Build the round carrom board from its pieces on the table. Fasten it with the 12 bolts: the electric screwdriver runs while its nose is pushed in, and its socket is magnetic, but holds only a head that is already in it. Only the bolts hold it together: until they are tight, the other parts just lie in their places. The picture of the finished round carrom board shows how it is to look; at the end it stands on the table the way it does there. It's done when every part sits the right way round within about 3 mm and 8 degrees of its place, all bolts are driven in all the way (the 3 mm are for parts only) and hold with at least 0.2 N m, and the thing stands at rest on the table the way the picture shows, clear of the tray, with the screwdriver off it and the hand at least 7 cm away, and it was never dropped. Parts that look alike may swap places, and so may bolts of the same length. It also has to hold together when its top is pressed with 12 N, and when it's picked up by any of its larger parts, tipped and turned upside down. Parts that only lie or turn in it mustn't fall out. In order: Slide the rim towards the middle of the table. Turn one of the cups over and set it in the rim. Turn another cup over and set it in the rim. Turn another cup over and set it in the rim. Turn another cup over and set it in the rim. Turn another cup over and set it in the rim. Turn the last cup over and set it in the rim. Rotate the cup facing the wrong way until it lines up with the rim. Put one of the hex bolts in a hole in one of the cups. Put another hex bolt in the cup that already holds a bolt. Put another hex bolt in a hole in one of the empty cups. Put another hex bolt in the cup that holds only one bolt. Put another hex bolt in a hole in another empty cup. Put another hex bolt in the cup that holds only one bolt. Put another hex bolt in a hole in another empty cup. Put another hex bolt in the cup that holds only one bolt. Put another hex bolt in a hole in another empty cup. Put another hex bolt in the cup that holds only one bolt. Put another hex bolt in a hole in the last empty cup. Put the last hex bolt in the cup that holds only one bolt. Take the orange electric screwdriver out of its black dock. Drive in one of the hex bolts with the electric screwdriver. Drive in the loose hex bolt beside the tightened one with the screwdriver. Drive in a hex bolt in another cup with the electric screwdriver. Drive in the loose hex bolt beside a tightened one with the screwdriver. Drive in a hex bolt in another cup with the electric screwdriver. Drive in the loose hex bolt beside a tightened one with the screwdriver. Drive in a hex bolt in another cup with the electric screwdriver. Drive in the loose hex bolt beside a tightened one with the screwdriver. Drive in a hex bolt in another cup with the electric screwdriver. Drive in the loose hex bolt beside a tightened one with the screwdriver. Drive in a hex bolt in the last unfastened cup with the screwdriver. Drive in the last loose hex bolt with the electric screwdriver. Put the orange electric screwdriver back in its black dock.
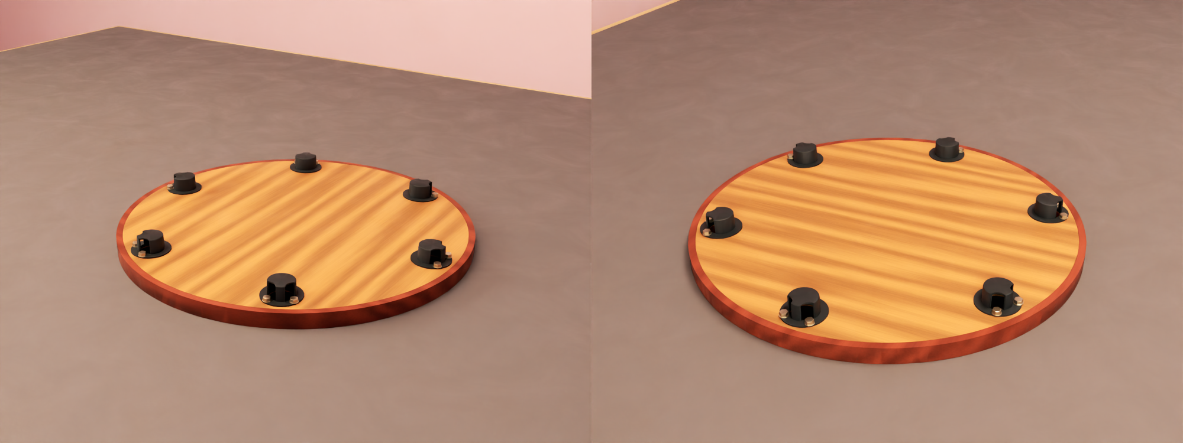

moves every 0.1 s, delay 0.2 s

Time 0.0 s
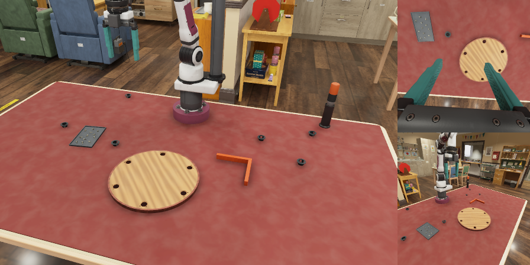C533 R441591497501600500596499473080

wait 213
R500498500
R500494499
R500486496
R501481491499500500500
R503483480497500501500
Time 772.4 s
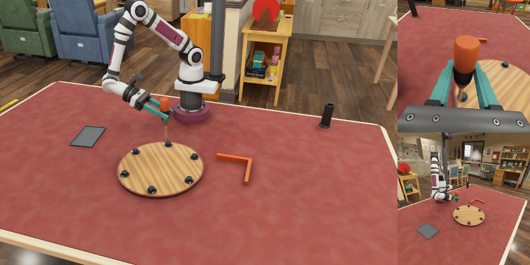C533 R476647502588537471468500405034

hold
R501502500
hold
hold
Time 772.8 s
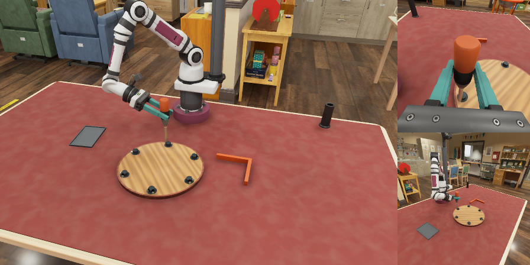C533 R476648502588537471468500405034

hold
hold
hold
hold
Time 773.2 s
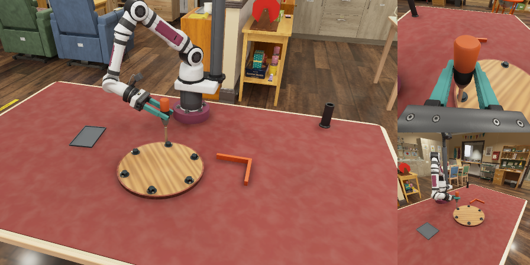C533 R476648502588537471468500405034

R500502500
hold
R500502500
hold
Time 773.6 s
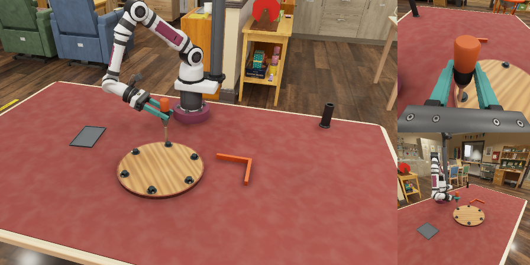C533 R476648502588537471468500405034

hold
hold
hold
hold
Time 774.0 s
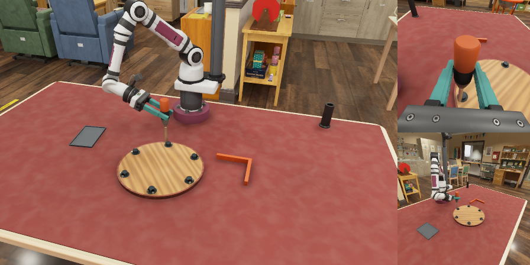C533 R476648502588537471468500405034

hold
R500502500
R500503500
hold
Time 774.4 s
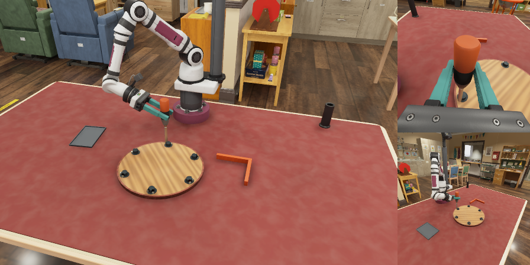C533 R476648502588537471468500405034

hold
hold
hold
hold
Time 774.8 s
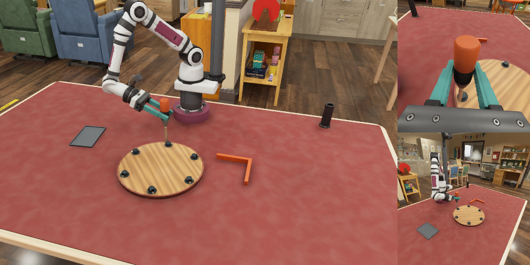C533 R476648502588537471468500405034

hold
hold
hold
hold
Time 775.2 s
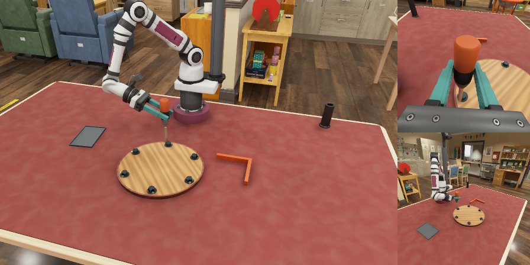C533 R476648502588537471468500405034

hold
hold
hold
hold
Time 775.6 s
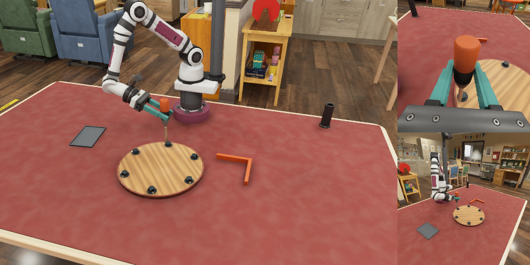C533 R476648502588537471468500405034

hold
hold
hold
hold
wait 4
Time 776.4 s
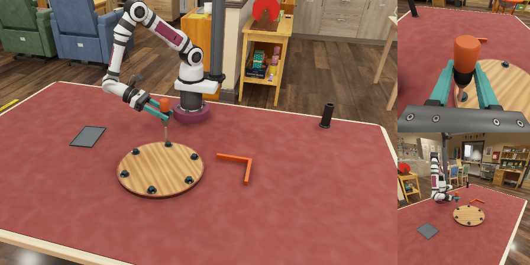C533 R476648502588537471468500405034

hold
R500500500
R500498501499500500500
R499499502498500499500
R498500502
R497500504497500498500
R495500507495500497500
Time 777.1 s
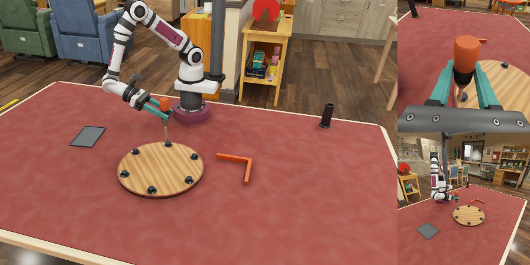C533 R476647503588536470468499405034

R493500509494500495500
R493501509494499495500
R493502510494499495500
R493502510493499495500
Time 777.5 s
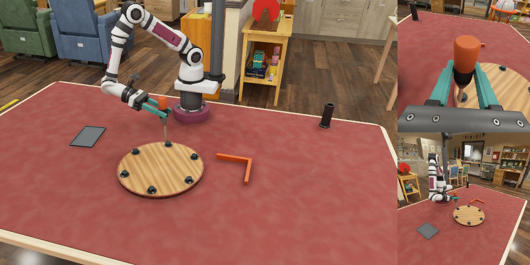C533 R474647506590527467468493406034

R492502511493500495500
R492502511493500495500
R492503510494500495500
R492503509495499495500
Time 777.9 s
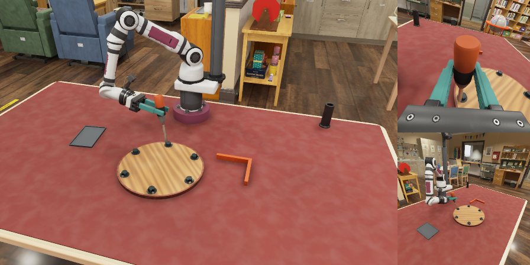C533 R471647510592515464467485407034

R494503507495499496500
R496503506496500497500
R498501504498500499500
R499499502
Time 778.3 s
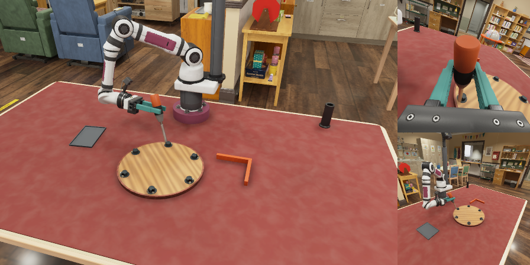C533 R469648513593505464466478409034

R499497501
R499496500
R500496500
R500495500
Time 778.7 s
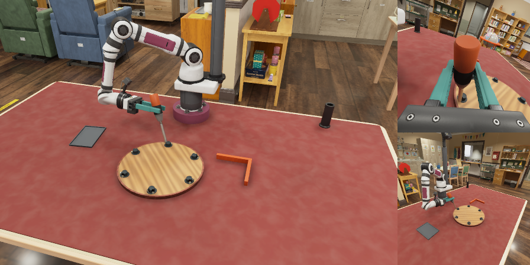C533 R468647514593504464466477409034

R499494500
R499492499501500500500
R498488496502502500500
R495484493503504501500
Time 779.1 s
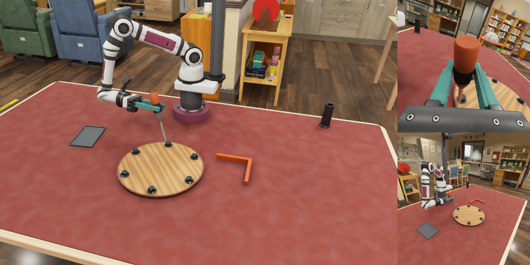C533 R468645513593504464466477409034

R489486487506507503500
R484491481509510504500
R481495476510513505500
R480497474511514505500
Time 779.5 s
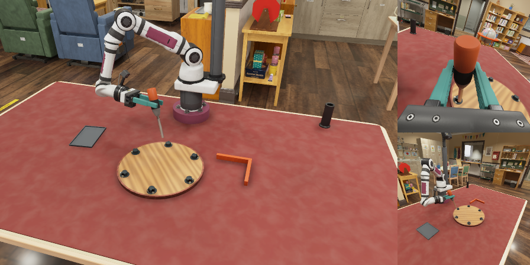C533 R465640511591509459461482410034

R479498473512515506500
R477499473512515506500
R478501476510514505500
R482504479509512504500
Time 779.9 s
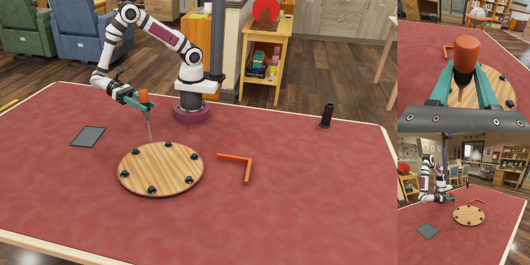C533 R456639499579525445444494417034

R488508486506508504500
R492511492503504503500
R496509497501502501500
R499505499501501500500
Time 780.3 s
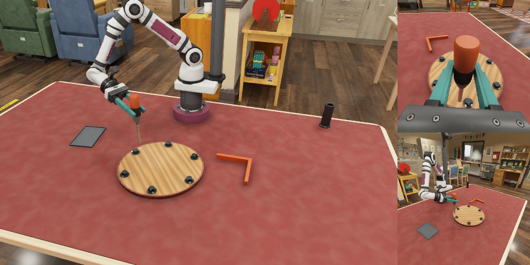C533 R449642492570536438434499425034

R500501500
hold
hold
hold
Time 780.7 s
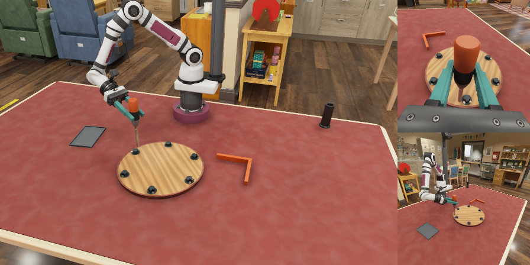C533 R448644492569537437433500426034

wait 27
R499500500
R498500499
R496500497
R496500496
R495500497
R495500497
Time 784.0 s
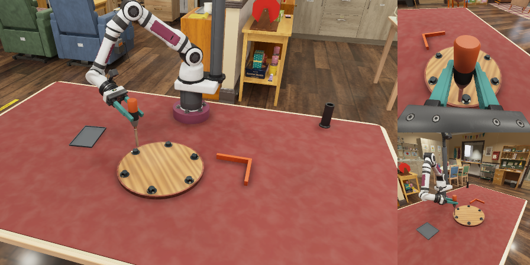C533 R447644491569537438433500426034

R496501498
R498502499
R500502500
R500502500
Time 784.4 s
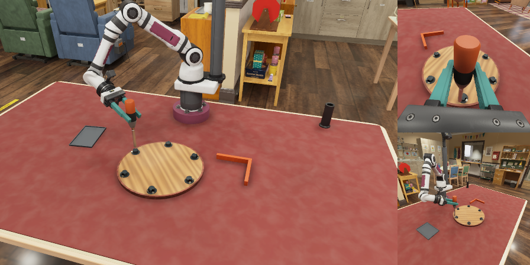C533 R446644490569537438433500426034

R500502500
R500501499
R500501499
R500501499
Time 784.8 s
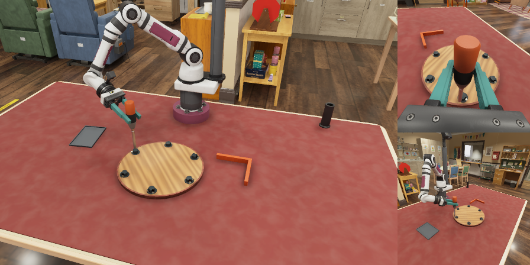C533 R446645490569536437433500426034

R500502499
hold
hold
hold
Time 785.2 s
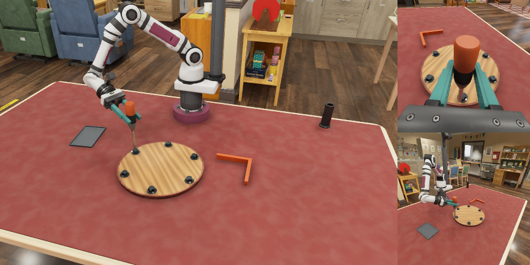C533 R446646489569536437433500426034

hold
hold
hold
R501501500
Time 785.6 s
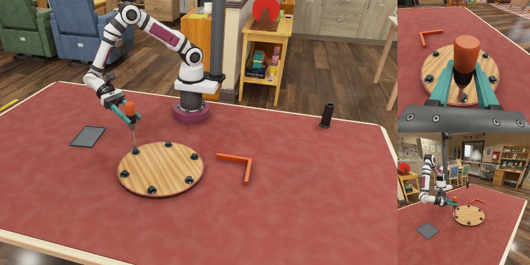C533 R446646489569536437433500426034

hold
R501501500
R501501500
hold
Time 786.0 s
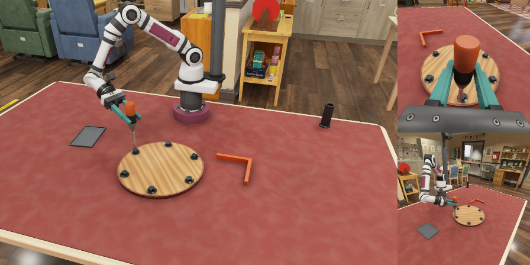C533 R446646489569537437433500426034

R501501499
R501502500500500500500
R500503500
R500503500
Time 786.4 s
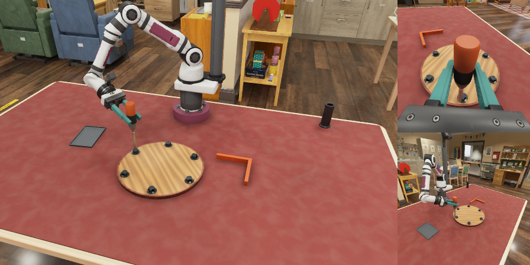C533 R446646489569537437433500426034

R500503500
R501504500
R501504500
R501504500
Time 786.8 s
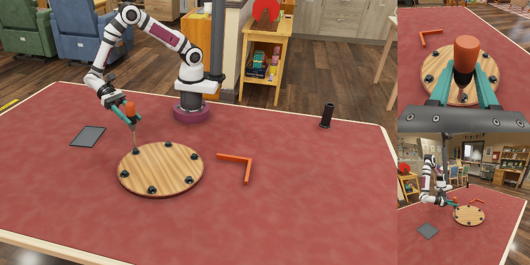C533 R446647489569536437433500426034

R500504500
hold
R501503500
R501503500
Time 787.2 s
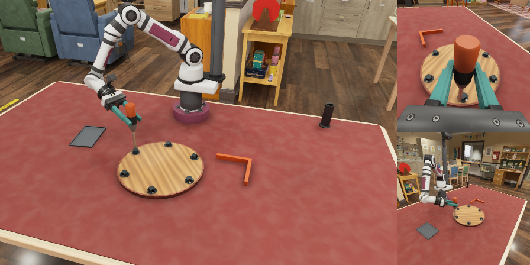C533 R446647489569536437433500426034

hold
hold
hold
hold
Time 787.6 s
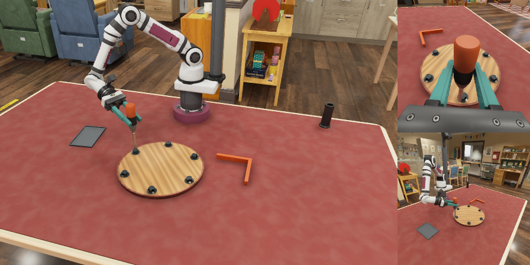C533 R446648489569536437433500426034

hold
hold
hold
hold
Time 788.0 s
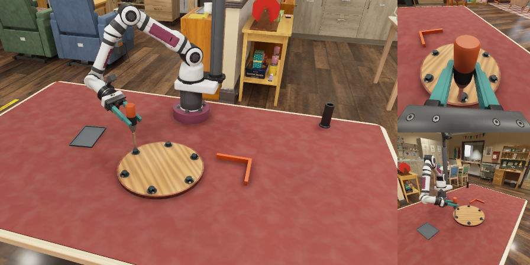C533 R446648489569536437433500426034

hold
hold
R500503500
hold
